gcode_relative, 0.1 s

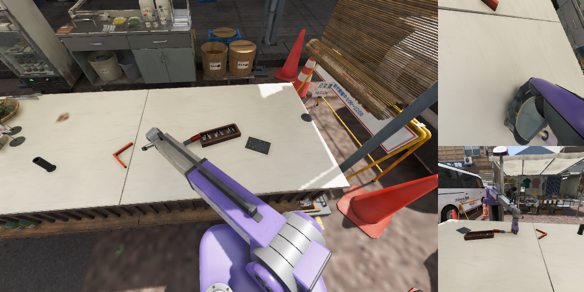R 646 430 758, -29 -29 -91, 89 26 -37, 0, tips 18 43 103, 20 54 102, 7 33 75, -8 29 67, -17 31 59. Base. Head -5 54. Camera 29 166 1653, 58 -5 -81, -9 -100 0

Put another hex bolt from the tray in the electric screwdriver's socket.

G91 G1 X0.4 Y0.7 Z-0.3 A1.6 B-1.9 C0.2 S0.0
M100 (thumb) -0.1 -1.1 0.7
